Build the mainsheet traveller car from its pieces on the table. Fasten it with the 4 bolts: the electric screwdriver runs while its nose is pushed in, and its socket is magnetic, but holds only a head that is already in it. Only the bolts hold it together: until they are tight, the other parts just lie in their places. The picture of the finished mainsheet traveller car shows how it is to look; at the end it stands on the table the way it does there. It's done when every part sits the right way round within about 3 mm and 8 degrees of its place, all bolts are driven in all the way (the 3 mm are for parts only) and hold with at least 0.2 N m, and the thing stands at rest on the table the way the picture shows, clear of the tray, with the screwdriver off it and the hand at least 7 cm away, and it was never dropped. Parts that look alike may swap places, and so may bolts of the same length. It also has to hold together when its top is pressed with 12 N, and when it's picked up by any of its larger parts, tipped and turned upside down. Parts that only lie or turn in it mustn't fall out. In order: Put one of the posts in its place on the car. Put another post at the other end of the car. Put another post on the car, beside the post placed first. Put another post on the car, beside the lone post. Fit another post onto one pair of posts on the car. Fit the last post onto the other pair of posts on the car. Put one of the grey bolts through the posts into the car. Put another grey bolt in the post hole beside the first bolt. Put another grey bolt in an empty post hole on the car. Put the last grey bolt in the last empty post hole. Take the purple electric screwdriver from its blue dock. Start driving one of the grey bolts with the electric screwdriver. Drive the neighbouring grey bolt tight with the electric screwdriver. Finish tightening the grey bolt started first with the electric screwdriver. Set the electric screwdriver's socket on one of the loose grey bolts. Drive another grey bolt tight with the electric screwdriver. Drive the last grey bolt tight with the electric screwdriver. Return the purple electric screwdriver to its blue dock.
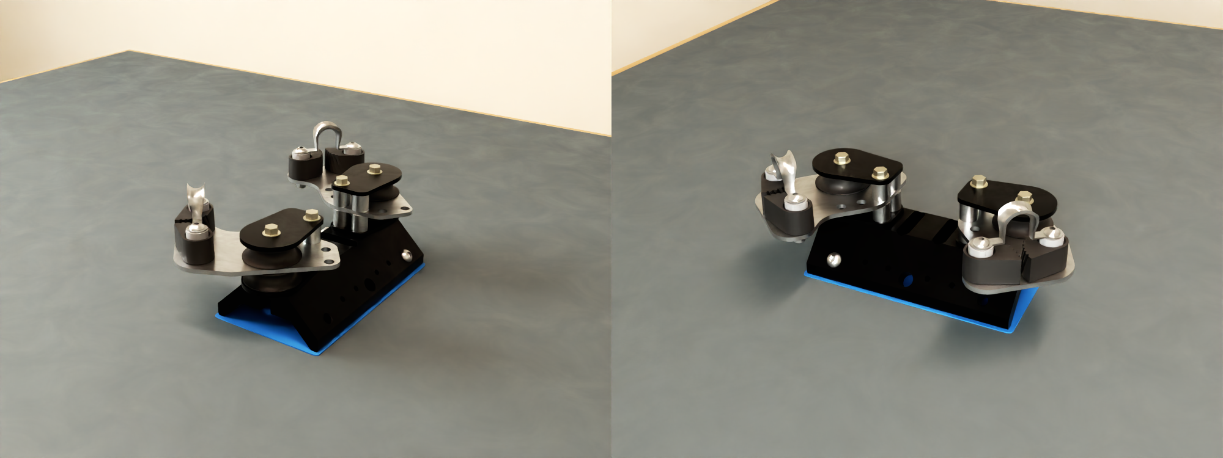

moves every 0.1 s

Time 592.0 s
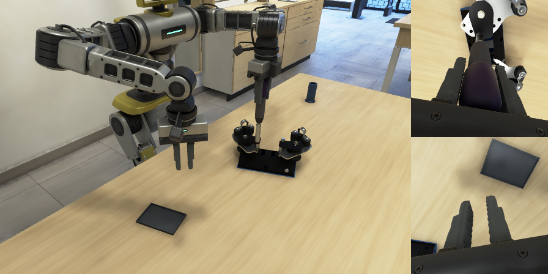C531 R484616410500600500401500483019e415547426 L539599473500600500563500578034e554555543

hold
hold
hold
hold
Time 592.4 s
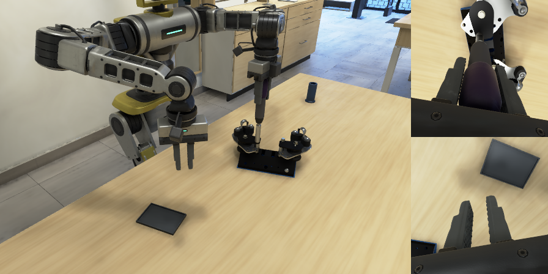C531 R484616409500600500401500483019e415547426 L539599473500600500562500579034e554555543

hold
hold
hold
hold
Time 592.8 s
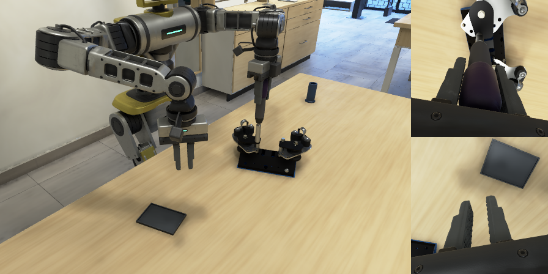C531 R484616410500600500401500483019e415547426 L539599473500600500563500578034e554555543

hold
hold
hold
hold
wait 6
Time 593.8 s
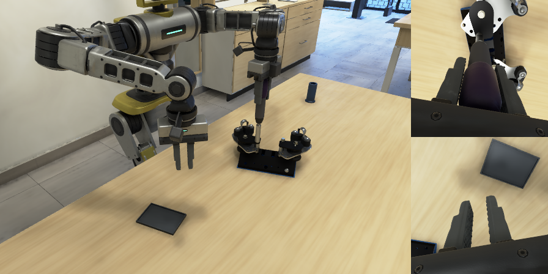C531 R484616410500600500401500483019e415547426 L539599473500600500563500578034e554555543

hold
hold
L500503501
L500500501
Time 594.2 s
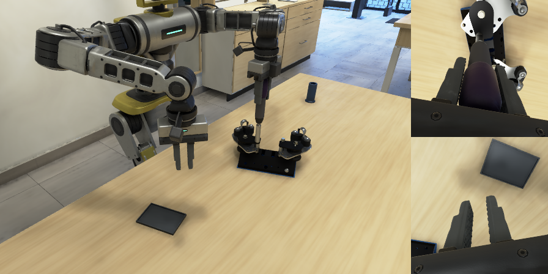C531 R484616410500600500401500483019e415547426 L539599473500600499563500578034e554555543

L500496501
L500493501
L500489501
L499484501501501500500
